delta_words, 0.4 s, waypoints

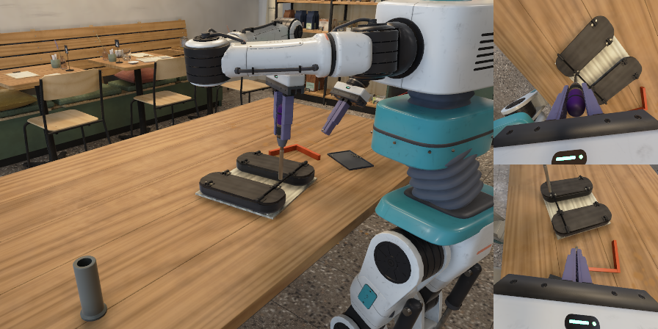R 266 437 1283, -54 78 -31, -49 0 87, 2. L 95 359 1033, -1 100 0, -37 0 93, 32. Base. Camera 565, 0 40 92, 100 0 0

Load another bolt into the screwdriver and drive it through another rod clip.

R left 141 down 6 near 39 tipnear 13 ccw 2 tipleft 21 close 2 L up 1 close 32 B500500500
